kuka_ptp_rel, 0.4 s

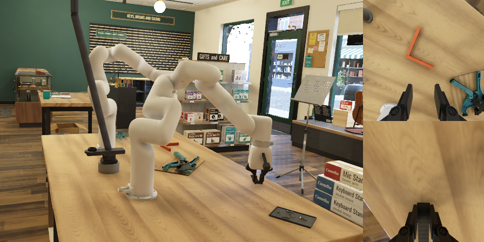R joints -141 -41 130 110 41 49 77, 594 -386 801, 0 -1 -100, -94 34 0, 21. L joints 30 -19 -27 138 -9 60 -142, 431 321 963, -1 -2 -100, 50 -87 2, 41. Camera -349 -1552 1293, 42 89 -17, 91 -41 6

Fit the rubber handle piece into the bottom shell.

R: PTP_REL {A1 2.49, A2 7.88, A3 -2.61, A4 -1.17, A5 -5.75, A6 9.09, A7 -3.16}
R: GRIP(11.4)
L: PTP_REL {A1 5.26, A2 3.46, A3 0.77, A4 -6.07, A5 12.05, A6 5.37, A7 -0.70}
L: GRIP(30.4)
